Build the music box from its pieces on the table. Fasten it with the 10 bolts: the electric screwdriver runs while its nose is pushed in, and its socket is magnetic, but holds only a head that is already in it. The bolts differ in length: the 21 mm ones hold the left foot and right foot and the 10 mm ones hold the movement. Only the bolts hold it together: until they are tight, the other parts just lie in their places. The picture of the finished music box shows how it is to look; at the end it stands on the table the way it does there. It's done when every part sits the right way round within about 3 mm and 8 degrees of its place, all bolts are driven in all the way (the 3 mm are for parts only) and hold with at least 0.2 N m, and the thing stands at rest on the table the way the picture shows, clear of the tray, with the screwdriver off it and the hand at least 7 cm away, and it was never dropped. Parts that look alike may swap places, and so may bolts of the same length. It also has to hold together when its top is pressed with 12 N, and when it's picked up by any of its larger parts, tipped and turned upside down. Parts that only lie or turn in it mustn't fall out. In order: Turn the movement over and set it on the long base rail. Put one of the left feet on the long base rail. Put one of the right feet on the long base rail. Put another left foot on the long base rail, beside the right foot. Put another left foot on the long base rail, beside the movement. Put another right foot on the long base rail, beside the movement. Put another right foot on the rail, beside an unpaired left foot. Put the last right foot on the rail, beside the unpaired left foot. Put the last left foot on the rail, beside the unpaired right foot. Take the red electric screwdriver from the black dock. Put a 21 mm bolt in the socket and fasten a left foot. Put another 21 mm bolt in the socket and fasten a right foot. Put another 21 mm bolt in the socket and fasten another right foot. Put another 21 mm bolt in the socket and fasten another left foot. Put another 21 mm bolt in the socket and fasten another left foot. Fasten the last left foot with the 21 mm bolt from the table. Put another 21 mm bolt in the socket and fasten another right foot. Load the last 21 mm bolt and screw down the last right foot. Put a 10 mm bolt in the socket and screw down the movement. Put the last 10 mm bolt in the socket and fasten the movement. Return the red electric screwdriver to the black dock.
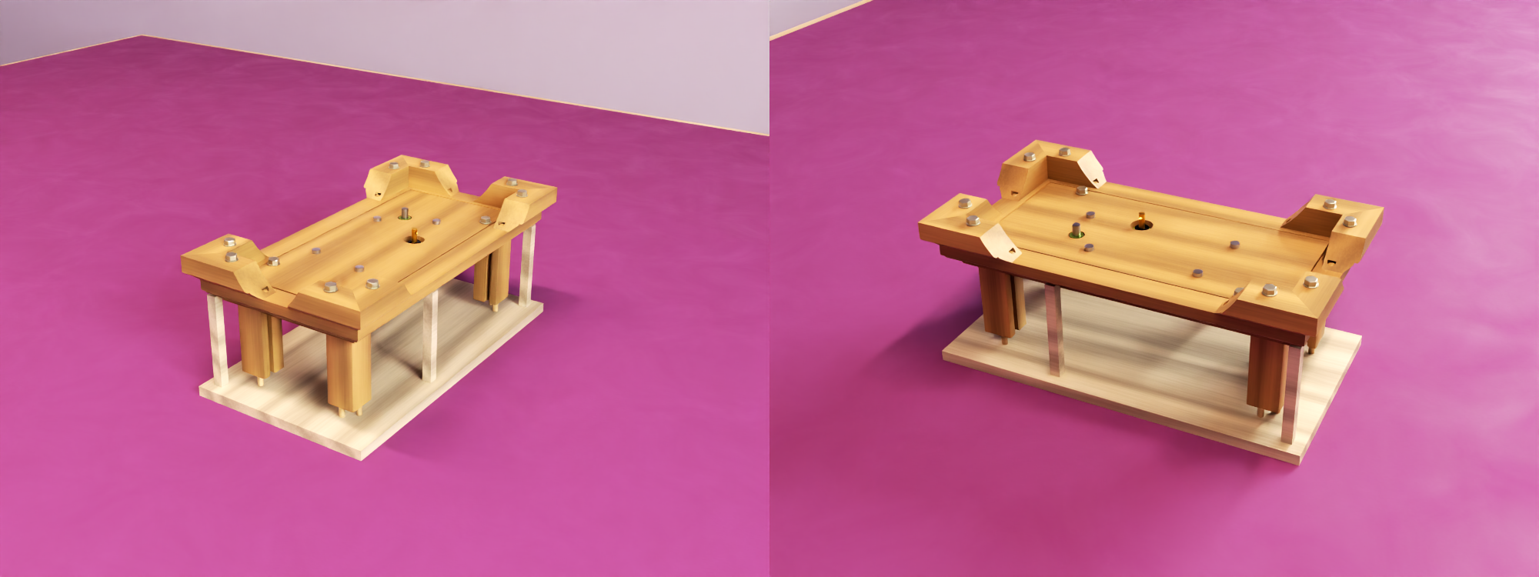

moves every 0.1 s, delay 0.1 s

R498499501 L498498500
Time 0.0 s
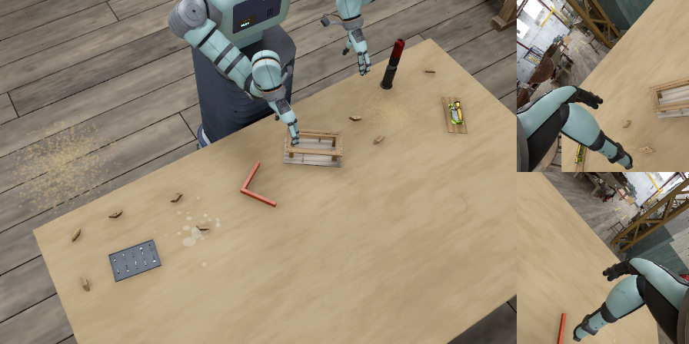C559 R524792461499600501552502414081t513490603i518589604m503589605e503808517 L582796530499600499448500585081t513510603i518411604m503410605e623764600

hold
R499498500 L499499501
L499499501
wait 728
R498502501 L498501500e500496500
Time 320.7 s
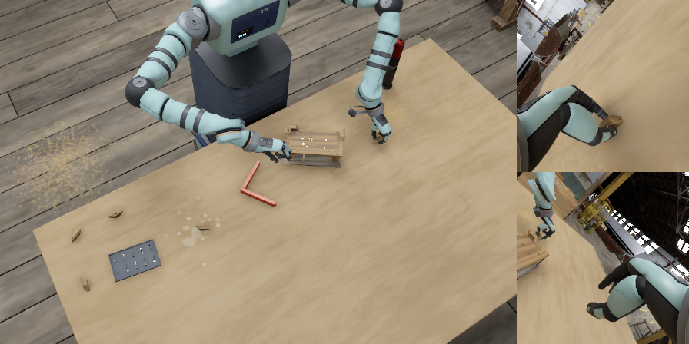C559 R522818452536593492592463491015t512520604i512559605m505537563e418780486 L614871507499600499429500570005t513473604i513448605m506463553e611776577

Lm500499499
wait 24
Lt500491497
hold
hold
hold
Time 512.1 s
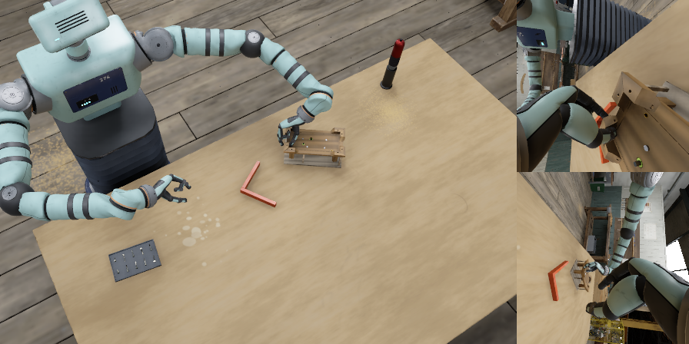C559 R451819422573569497525478594016t512520605i513560606m505536562e342793405 L529854490495588452600503494010t512476604i513444605m505463555e499793549

Lt501507501m500500505
L498497501t502506501
L498493501m500500502
L498488500
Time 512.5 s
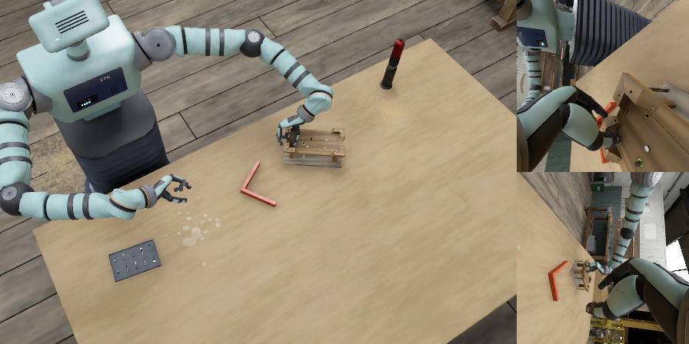C559 R451819422573569497525478594016t512520605i513560606m505536562e342793405 L529853490495588452600503494019t513484605i513442605m505463561e499793549

L498486500t500497500
L498487500t499495500
L498492500
hold
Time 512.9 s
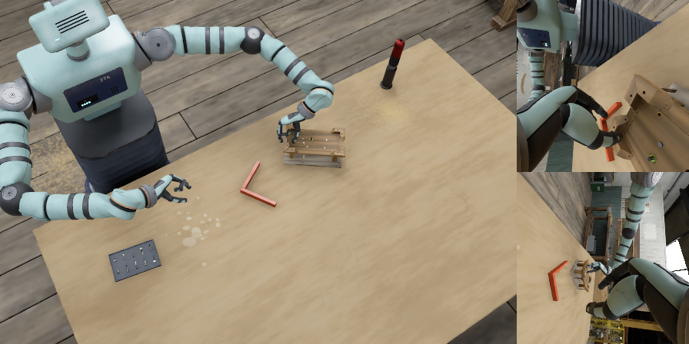C559 R451819422573569497525478594016t512520605i513560606m505536562e342793405 L529848490495588452600503494016t513482605i513442605m505464562e499790550

hold
hold
hold
hold
hold
L498498501
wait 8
L496498499
L492498498
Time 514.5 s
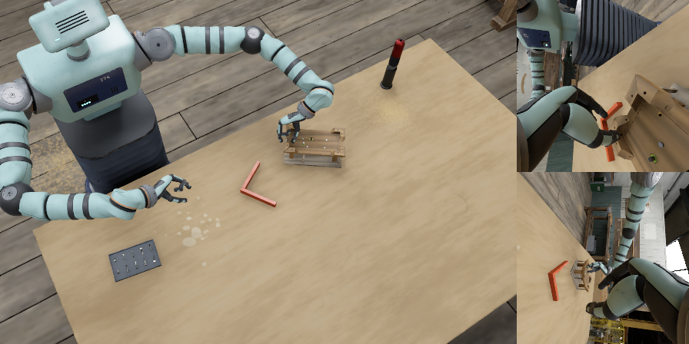C559 R451819422573569497525478594016t512520605i513560606m505536562e342793405 L529848490495588452600503494015t513480605i513442605m505464562e499790550

L490499497
L491499497
L493498498
hold
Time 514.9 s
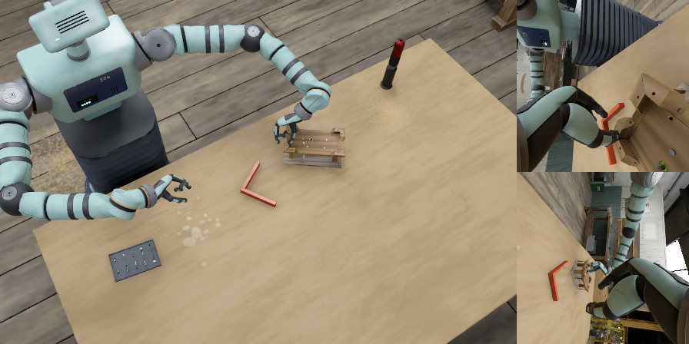C559 R451819422573569497525478594016t512520605i513560606m505536562e342793405 L526849489495588452600503494015t513480605i513442605m505464562e499790552

hold
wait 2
L498499501
L498500501
L498501501
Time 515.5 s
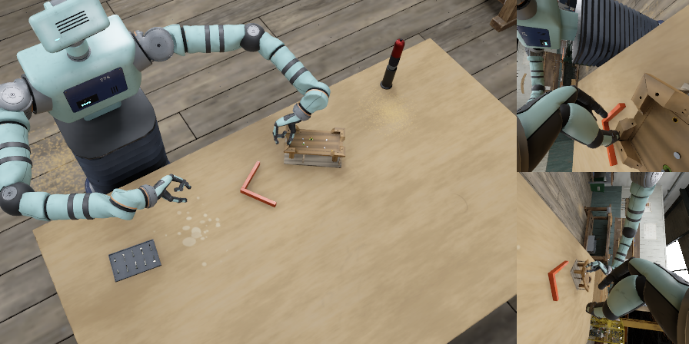C559 R451819422573569497525478594016t512520605i513560606m505536562e342793405 L525849489495588452600503494015t513480605i513442605m505464562e499789552

L499501500
L499501500
L498501500
hold
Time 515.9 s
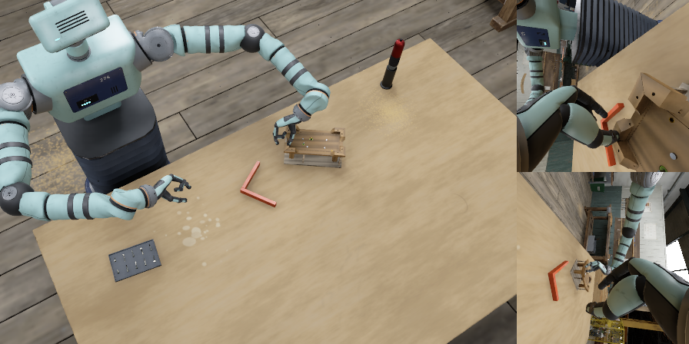C559 R451819422573569497525478594016t512520605i513560606m505536562e342793405 L525850489495588452600503494015t512480605i513442605m505464562e499790552

L498497500
L498498500
Lt501499499
hold
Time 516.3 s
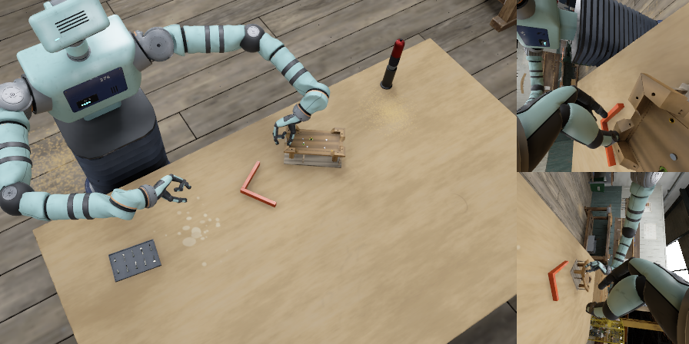C559 R451819422573569497525478594016t512520605i513560606m505536562e342793405 L525850489495588452600503494015t512480605i513442605m505464562e499790552

hold
Lt502499500
hold
L498496500
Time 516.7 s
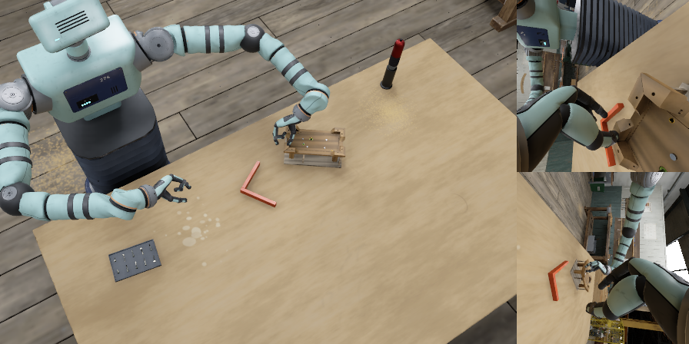C559 R451819422573569497525478594016t512520605i513560606m505536562e342793405 L525850489495588452600503494015t512480604i513442605m505464562e499790552

L498492500
L499490501
Lt499500500
hold
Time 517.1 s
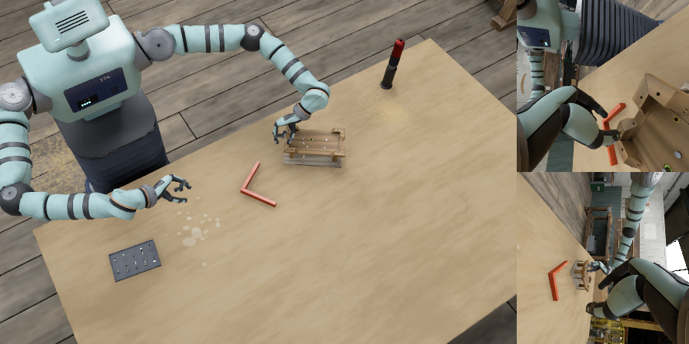C559 R451819422573569497525478594016t512520605i513560606m505536562e342793405 L525848489495588452600503494014t514480604i513442605m505464562e499789552

L498498500
hold
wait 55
L494491499
L490481496
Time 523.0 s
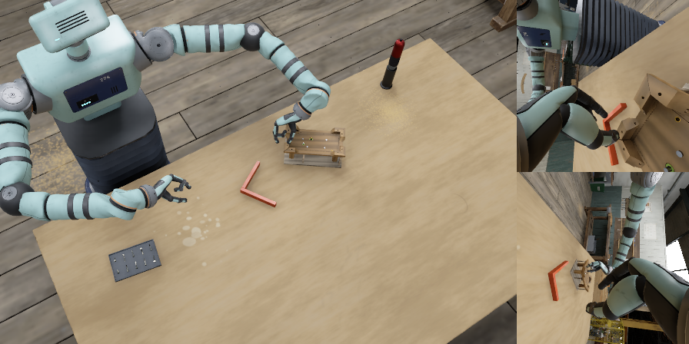C559 R451819422573569497525478594016t512520605i513560606m505536562e342793405 L525848489495588452600503494014t513480604i513442605m505464562e499789552

L485471493
L480462490
L478457489
L478454488
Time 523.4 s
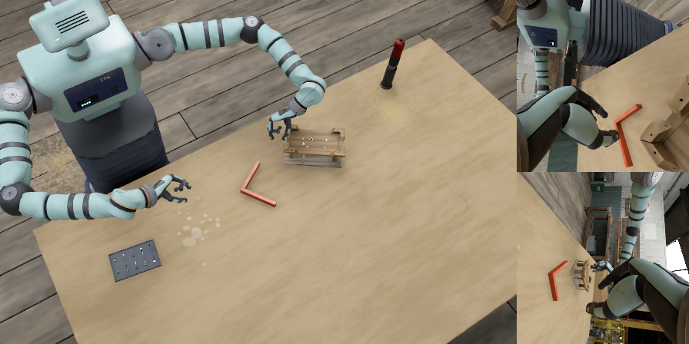C559 R451819422573569497525478594016t512520605i513560606m505536562e342793405 L519837485495588453600503495014t513480604i513442605m505464562e498783556

L479454488
L480456489
L484465491
L488475493
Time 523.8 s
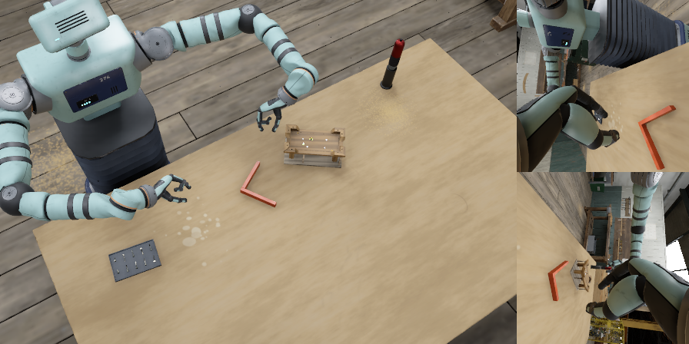C559 R451819422573569497525478594016t512520605i513560606m505536562e342793405 L511817480495588453600502495014t513480604i513442605m505464562e497775559

L492485496
hold
hold
hold
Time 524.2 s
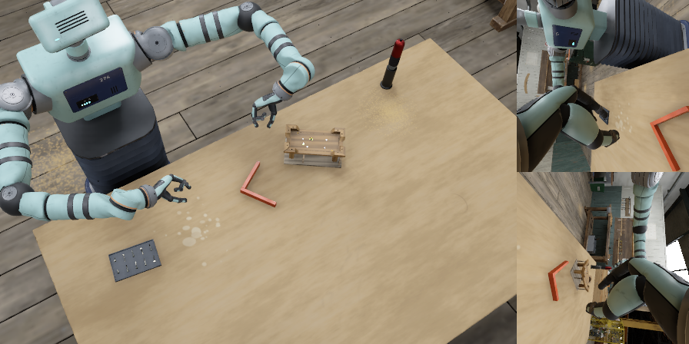C559 R451819422573569497525478594016t512520605i513560606m505536562e342793405 L508811478495588452600503494014t513480604i513442605m505464562e497773558

hold
B500502500
B500508500
B500517500
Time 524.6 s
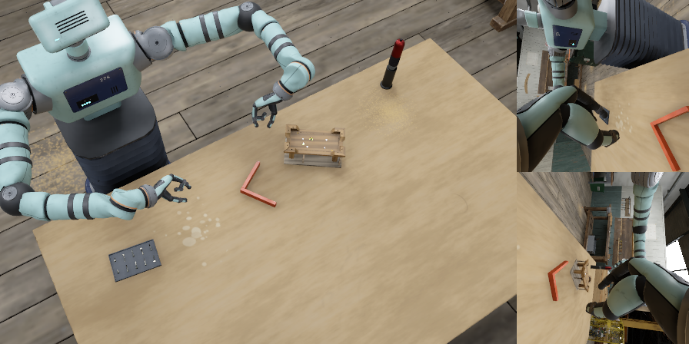C559 R451819422573568497525477594016t512520605i513560606m505536562e342793405 L508811478495588452600503494014t513480604i513442605m505464562e497773559

B500526500
B499533500
B499541500
B499548500
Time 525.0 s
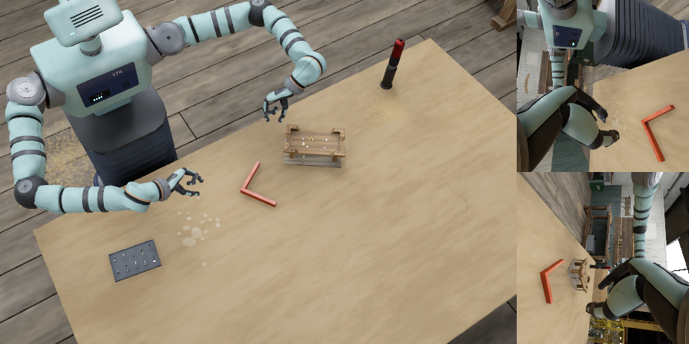C559 R461819429573568497525477594016t512520605i513560606m505536562e351793411 L518811485495588452600503494014t513480604i513442605m505464562e506773564

B499553499
B499558499
B499562500
B499566500
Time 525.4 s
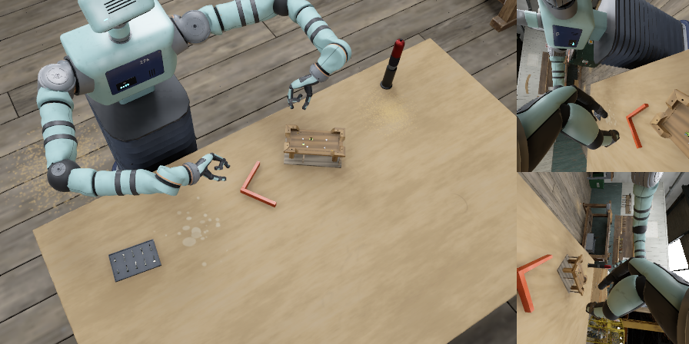C559 R482819442573568497525477594016t512520605i513560606m505536562e371793424 L539811498495588452600503494014t513480604i513442605m505464562e525773577

B499568500
B499569500
B499569500
B499568499
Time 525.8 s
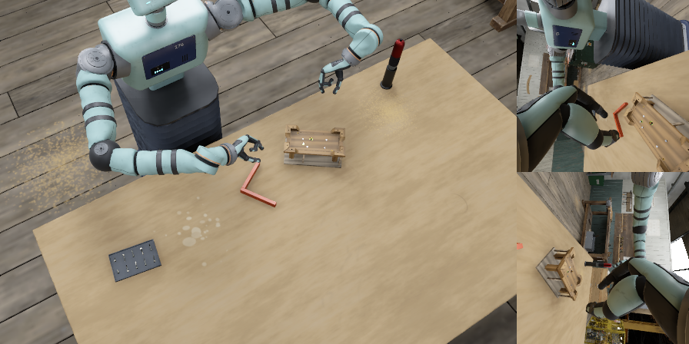C559 R508819459573569497526478594016t512520605i513560606m505536562e396793440 L565811515495588452600503494014t513480604i513442605m505464562e551773593

B499566499
B499563500
B499559500
B499554500
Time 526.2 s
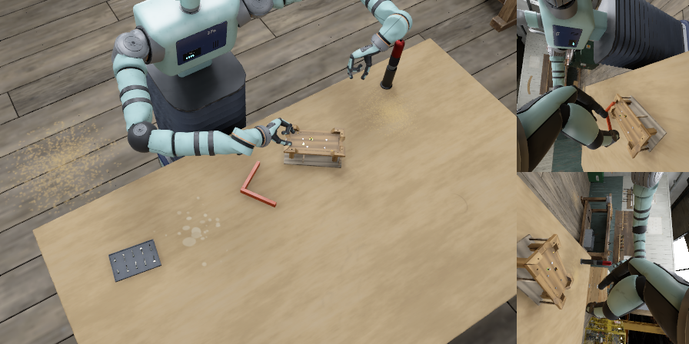C559 R532819474573569496526478594016t512520605i513560606m505536562e420793455 L589811530494588452600503494014t513480604i513442605m505464562e575773608

B499547500
B499541500
B500534500
B500526500
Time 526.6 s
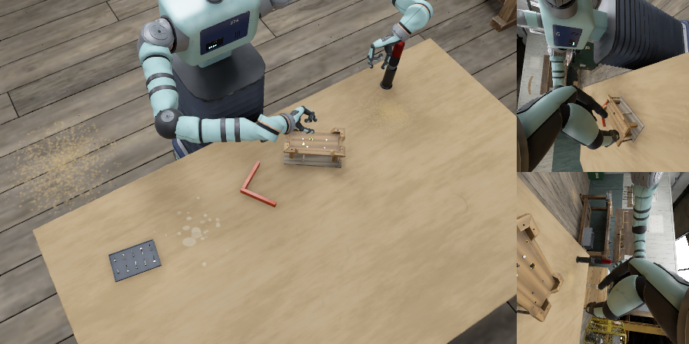C559 R549819485573569496526478594016t512520605i513560606m505536562e438793467 L606811541494588452600503494014t513480604i513442605m505464562e593773620

B500517500
B500509500
hold
hold
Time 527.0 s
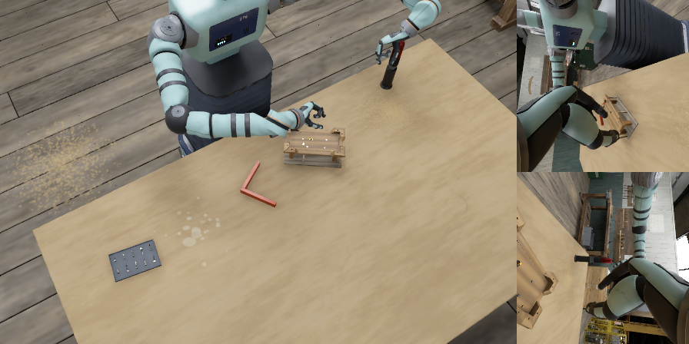C559 R554819488573569496526478594016t512520605i513560606m505536562e445793471 L612811544494588452600503494014t513480604i513442605m505464562e601773624

hold
hold
hold
hold
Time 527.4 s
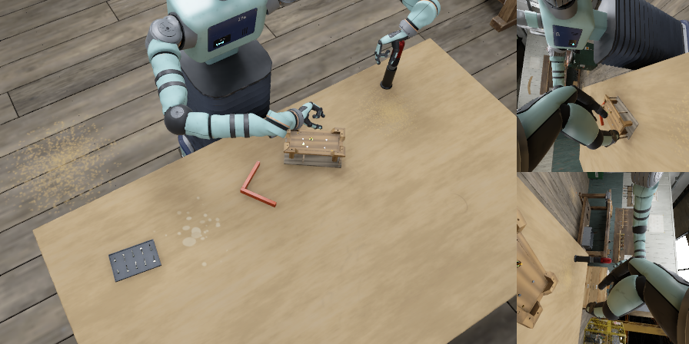C559 R554819488573569497526478594016t512520605i513560606m505536562e445793472 L611811544495588452600503494014t513480604i513442605m505464562e601773624

hold
hold
hold
hold
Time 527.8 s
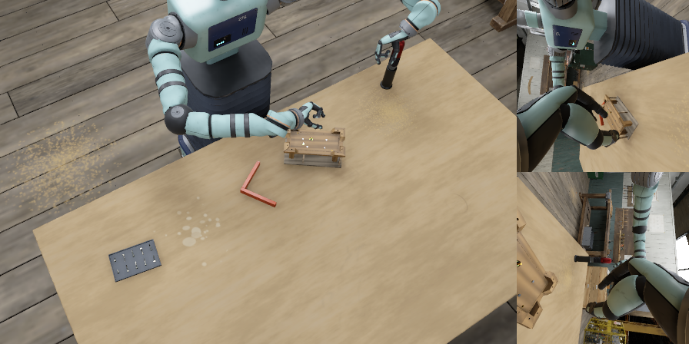C559 R554819488573569497526478594016t512520605i513560606m505536562e445793472 L611811544495588452600503494014t513480604i513442605m505464562e601773624

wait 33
Li500499500
Lt500504501i500495501m500500504
Lt500513502i501485502m499497518
Lt500523501i503476501m498479536
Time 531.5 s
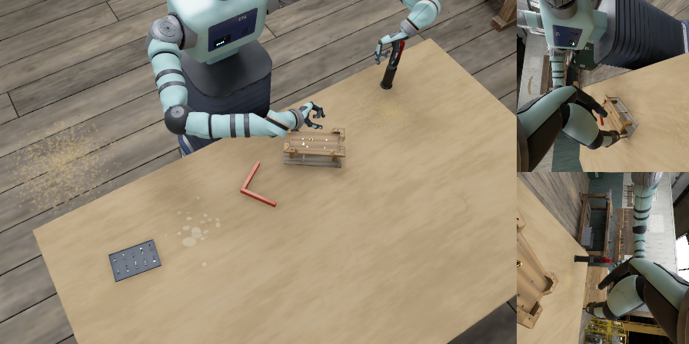C559 R554819488573569497526478594016t512520605i513560606m505536562e445793472 L611811544495588452600503494018t513482605i513438606m505464565e601773624

Lt500525499i504476498m498459537
Lt500519497i504484497m499452523
Lm500471507
Lm500483500
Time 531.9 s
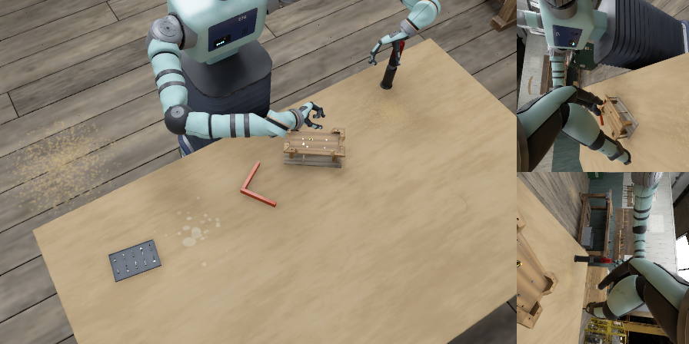C559 R554819488573569497526478594016t512520605i513560606m505536562e445793472 L611811544495588452600503494079t513508604i517412605m503421606e601773624

hold
hold
Lt500498501i500501501m501500500
L500492505499500500500t500496501i500502501m500502500
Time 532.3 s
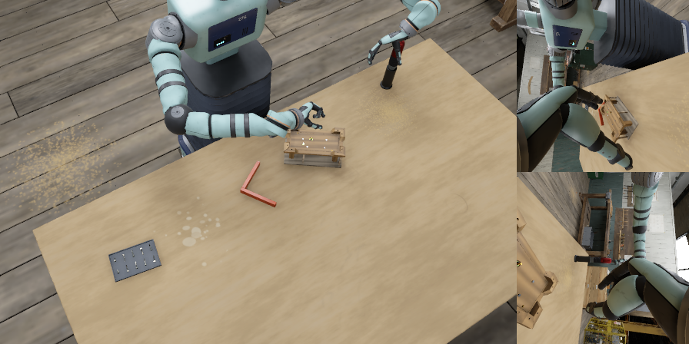C559 R554819488573569497526478594016t512520605i513560606m505536562e445793472 L611811544495588452600503494081t512511603i518411604m503411605e601773624

L502484511497500499500t500492502i500505501m500503500
L505479522494500498500t500489503i500507502m500505501
L509478534491500498500m500505500
L510484544489501497500t500503500i500499500m500501500
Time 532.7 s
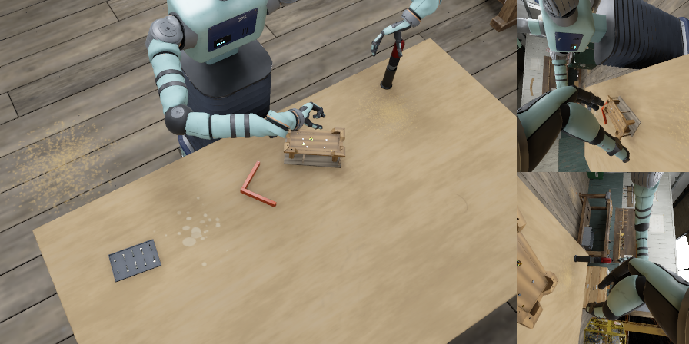C559 R554819488573569497526477594016t512520605i513560606m505536562e445793471 L614804551496584446600501494073t512502606i517417606m503415606e598769629

L509493549487501497500t500505499m500500499
L509500550486501497500t500503499
L511505549486501496500t500496501i500502500m500502500
L511511547485501496500t500491501i500505501m500504500
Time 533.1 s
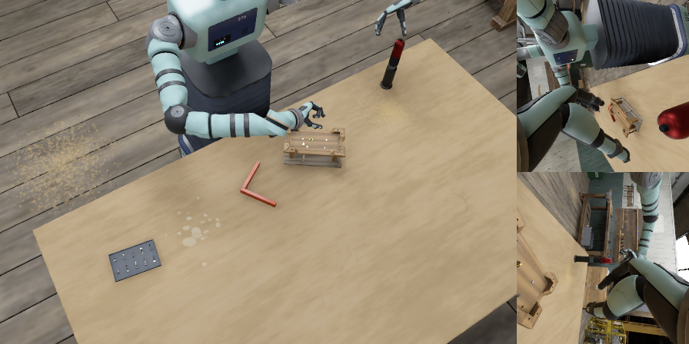C559 R554819488573568497526478594016t512520605i513560606m505536562e445793472 L619802572499572430600495494075t513504605i518416606m503416605e588756642

L511518544484501496500t500493501
L511527539484501496500t500494501i500504501
L511534533484501495500t500495500i500504500m500503500
L508541520485500496500i500503500
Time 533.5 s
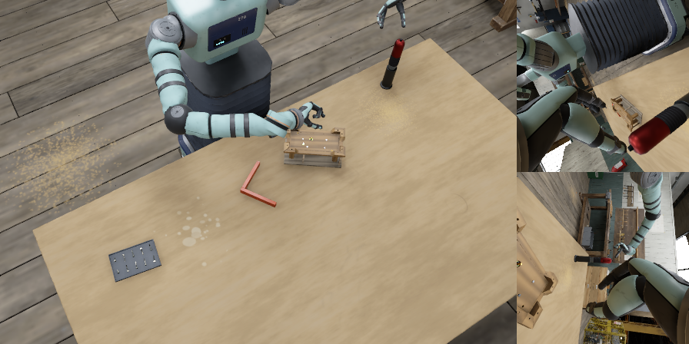C559 R554819488573569496526478594016t512520605i513560606m505536562e446793472 L625811590502552415599488495062t513495607i517421607m504420605e584753646

L505545506488500496500
L502540495492501497500t500510498i500495498m500497500
L500532489495500498500t500511498
L499520485
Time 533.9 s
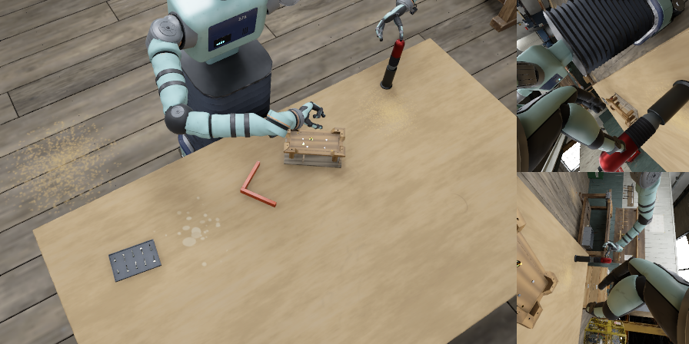C559 R554819488573569496526478594016t512520605i513560606m505536562e445793472 L628829592503537407598483496063t513497606i517422606m504421605e591764643

L498510484i500498500
L497504490
L498500497
hold
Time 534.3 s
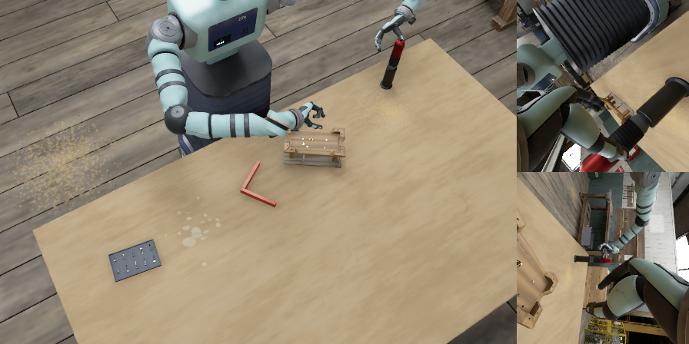C559 R554819488573569497526478594016t512520605i513560606m505536562e445793471 L627834586504536407598482497071t513503604i517418605m504419605e593768641

hold
hold
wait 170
R495500500500501502500
R490504499501503505500
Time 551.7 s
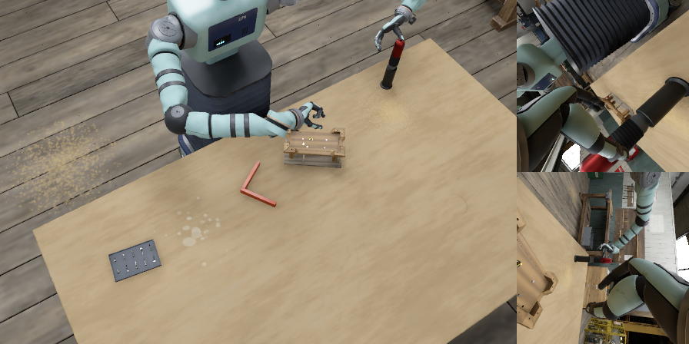C559 R554819488572569496526478594016t512520605i513560606m505536562e445793472 L628834586504536407598482497071t513503604i517418605m504419605e593768641

R485507498502504508500
R480508498503506512500 L498498500
R478509498504507514500
R478509499504507515500
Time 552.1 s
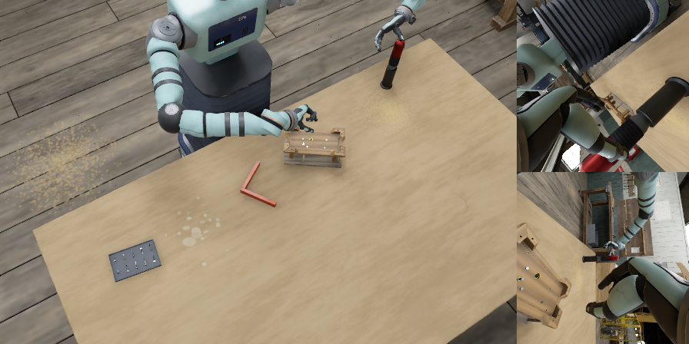C559 R547823487561579494537479591016t512520605i513560606m505536562e441790470 L628834586504536407598482497071t513503604i517418605m504419605e593768641

R479509499503507516500
R480508498503507515500
R481507497503507515500
R482508497504507515500
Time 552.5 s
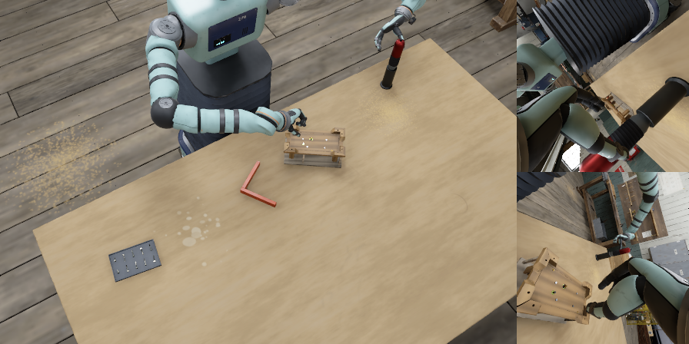C559 R537828486541591493551484585016t512520605i513560606m505536562e437783469 L628834586504536407598482497071t513503604i517418605m504419605e593768641

R483509497504507515500
R485510498503507515500
R487512499503508515500
R488514500503508515500
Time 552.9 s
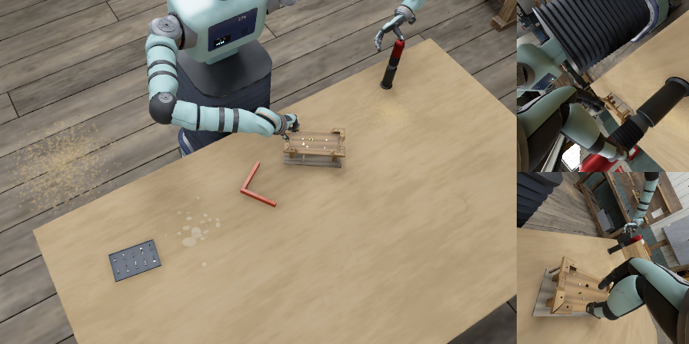C559 R530833485519598495563492577016t512520605i513560606m505536562e437778469 L627834586504536407598482497071t513503604i517418605m504419605e593768641

R490515500503506514500
R494515499502504511500
R497515500501503506500
R498514501
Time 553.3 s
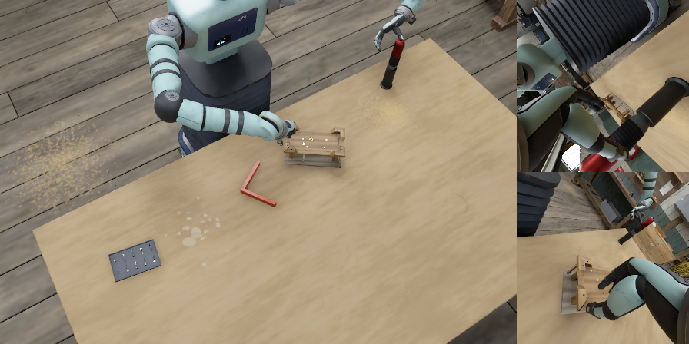C559 R526841485500600498570501572016t512520605i513560606m505536562e441777470 L628834586504536407598482497071t513503604i517418605m504419605e593768641

R498510500
R499503500500500500500
hold
hold
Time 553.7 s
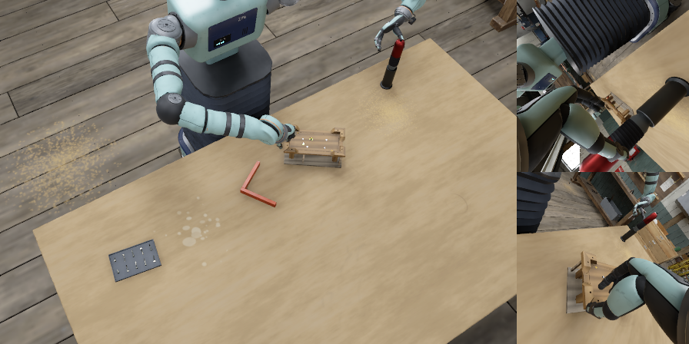C559 R526844485499600499571502571016t512520605i513560606m505536562e442779470 L627834586504536407598482497071t513503604i517418605m504419605e593768641

hold
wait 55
R498502500
R498506500
R498507499
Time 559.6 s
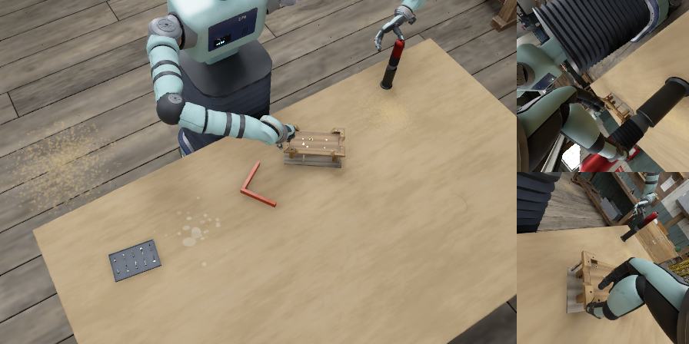C559 R526845485499600499570502571016t512520605i513560606m505536562e442780470 L628834586504536407598482497071t513503604i517418605m504419605e593768641

R498507499
R498504500
hold
hold
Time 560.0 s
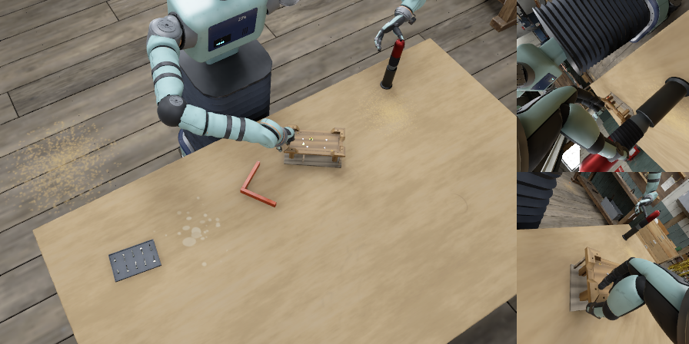C559 R526848485499600499570502571016t512520605i513560606m505536562e442782470 L628834586504536407598482497071t513503604i517418605m504419605e593768641

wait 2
R499500500
R499501500
R498502501
R498502501
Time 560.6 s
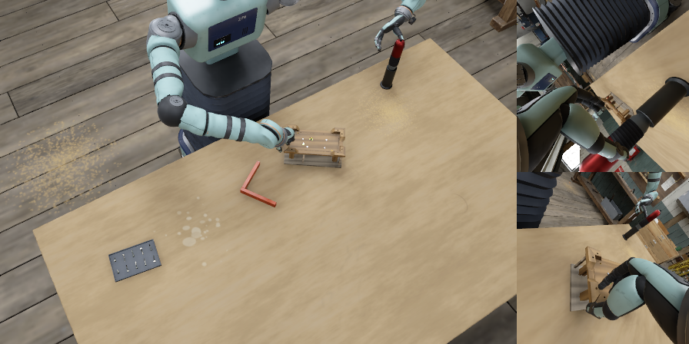C559 R526849485499600499570502571016t512520605i513560606m505536562e442782470 L628834586504536407598482497071t513503604i517418605m504419605e593768641

R498502500
R498502500
R498500500
R498498500i500499500
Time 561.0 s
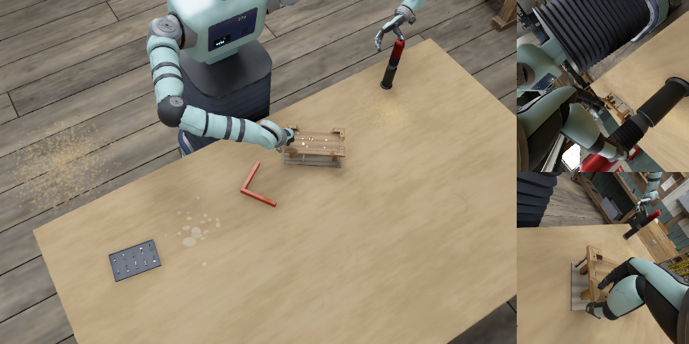C559 R526850485499600499571501571016t512520605i513560606m505536562e442783470 L627834586504536407598482497071t513503604i517418605m504419605e593768641

hold
hold
hold
Ri500499499
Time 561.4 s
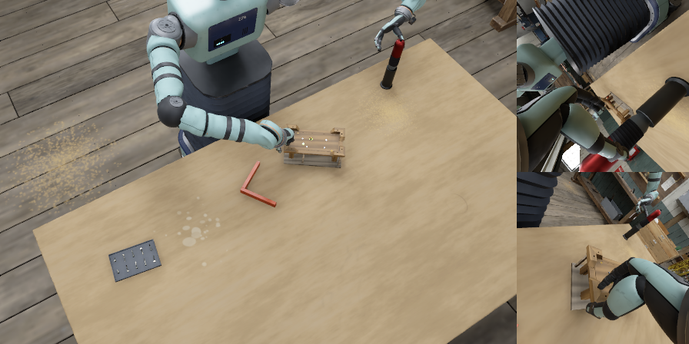C559 R526850484499600499570502571016t512520605i513560606m505536562e442782470 L628834586504536407598482497071t513503604i517418605m504419605e593768641

hold
R499496500
R499488500
R498486500
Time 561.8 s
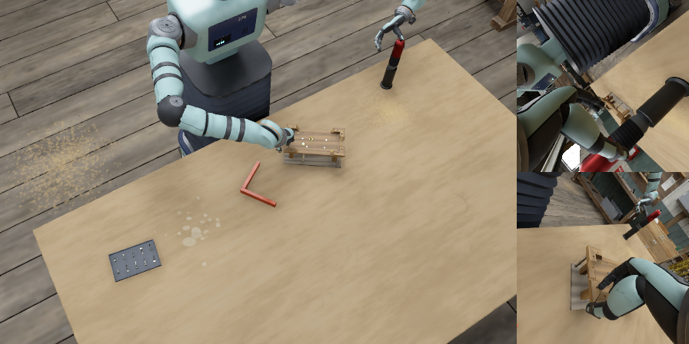C559 R526849484499600499570502571015t512520605i513559605m505536562e442782470 L628834586504536407598482497071t513503604i517418605m504419605e593768641

R498491501
hold
hold
hold
R499499500
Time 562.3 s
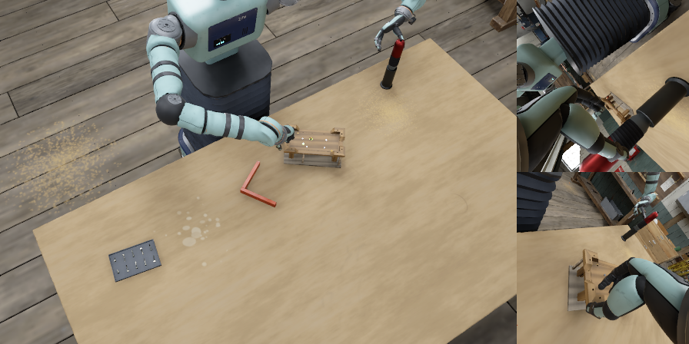C559 R526846484499600499571502571015t512520605i513559605m505536562e442780470 L628834586504536407598482497071t513503604i517418605m504419605e593768641

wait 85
Li500501500
L500500496
L501502490499500500500t500499500i501500500m500501500
L501504484t500497500i500501500
